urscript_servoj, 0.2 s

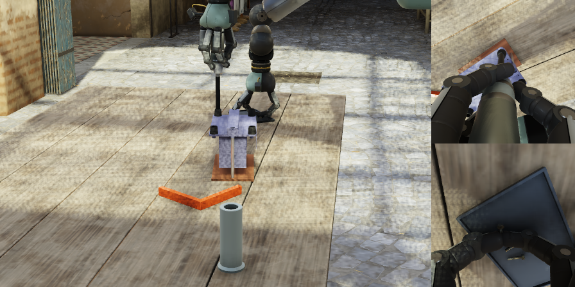R joints 55 58 -87 72 -58 -9 94, 481 -464 7, 1 0 -100, 99 11 1, 0, tips 0 -8 129, 23 91 138, 0 4 131, -23 91 138. L joints 105 -6 -118 78 -64 20 -125, 532 -66 252, 0 1 -100, -50 -87 -1, 24, tips 0 17 144, 23 2 144, 0 -25 147, -23 4 142. Torso joints 836. Camera 193 1647 568, 19 -94 -29, -98 -20 -1
servoj([0.9533, 1.0071, -1.5185, 1.2548, -1.0059, -0.1595, 1.6492]) # right
rq_move(255) # right
set_thumb([0.000, -0.008, 0.129]) # right
set_index([0.023, 0.091, 0.138]) # right
set_middle([0.000, 0.004, 0.131]) # right
set_ring([-0.023, 0.091, 0.138]) # right
servoj([1.8337, -0.0962, -2.0664, 1.3685, -1.1142, 0.3498, -2.1829]) # left
rq_move(206) # left
set_thumb([0.000, 0.017, 0.144]) # left
set_index([0.023, 0.002, 0.144]) # left
set_middle([0.000, -0.025, 0.147]) # left
set_ring([-0.023, 0.004, 0.142]) # left
set_torso([0.836])

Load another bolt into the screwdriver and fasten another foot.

servoj([0.9544, 1.0040, -1.5190, 1.2494, -1.0093, -0.1577, 1.6492]) # right
set_thumb([0.000, -0.005, 0.127]) # right
set_index([0.023, 0.089, 0.139]) # right
set_middle([0.000, -0.001, 0.128]) # right
set_ring([-0.023, 0.089, 0.138]) # right
servoj([1.8261, -0.1013, -2.0742, 1.3649, -1.1132, 0.3434, -2.1827]) # left
rq_move(237) # left
set_thumb([0.000, -0.002, 0.135]) # left
set_index([0.023, 0.000, 0.145]) # left
set_middle([0.000, -0.003, 0.140]) # left
set_ring([-0.023, 0.003, 0.143]) # left
